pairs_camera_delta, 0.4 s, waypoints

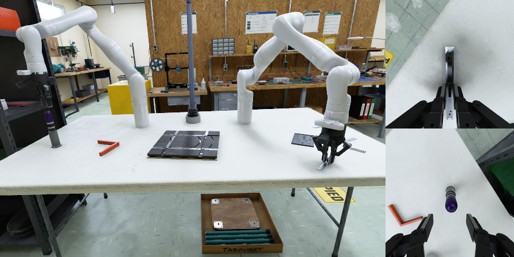R -725 -128 1055, 4 94 33, -77 -18 61, 62. L 530 112 832, 4 94 33, -64 -23 73, 13. Camera 430, -4 -94 -33

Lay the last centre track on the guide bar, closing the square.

R: position x=+0 y=+0 z=+0 | L: position x=-39 y=-47 z=+0 rotation rx=-0.3 ry=-2.0 rz=-0.7 grip=-5
